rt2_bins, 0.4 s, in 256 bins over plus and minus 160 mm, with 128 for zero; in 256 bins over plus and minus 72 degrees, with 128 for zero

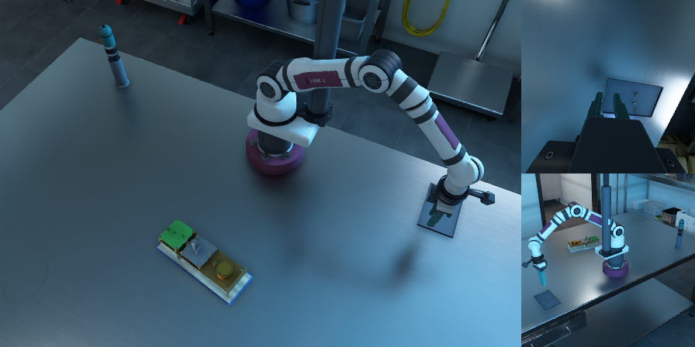R 60 475 63, -11 -2 -99, -99 -11 11, 20. Camera 804 348 1128, -52 -25 -82, -44 90 0

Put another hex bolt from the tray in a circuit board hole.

0 78 135 117 129 119 128 191
